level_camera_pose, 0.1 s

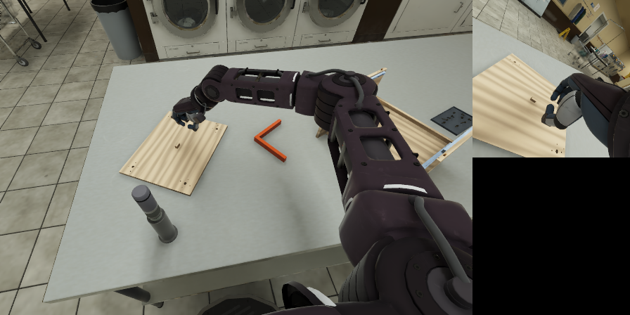R -144 459 476, -6 100 2, -90 -7 43, 2, tips 14 29 87, 16 50 87, 5 37 60, -8 34 54, -18 33 48. Base. Head -26 51. Camera 569, 0 78 62, 100 0 0
R464615369494600502410493543002t500500500i500500500m500500500r500500500l500500500 B500500500 E500500

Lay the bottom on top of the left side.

R457623373492600503408491537000t502512496i502490497m500500497r500500498l501501499 E501500
